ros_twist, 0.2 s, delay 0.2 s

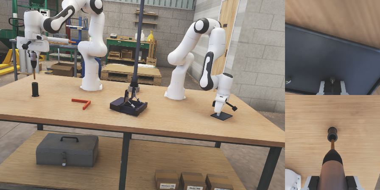R 371 -677 283, 0 0 -100, -1 -100 0, 37. L 394 624 15, 0 0 -100, 86 -50 0, 2. Camera 1781 46 527, -95 2 -30, -1 99 10

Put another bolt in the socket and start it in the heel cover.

right_twist: {linear: {x: 0.000, y: 0.000, z: 0.000}, angular: {x: 0.00, y: 0.00, z: 0.00}}
right_gripper: {position: 0.027}
left_twist: {linear: {x: -0.001, y: -0.001, z: 0.029}, angular: {x: 0.00, y: 0.00, z: 0.00}}
left_gripper: {position: 0.004}
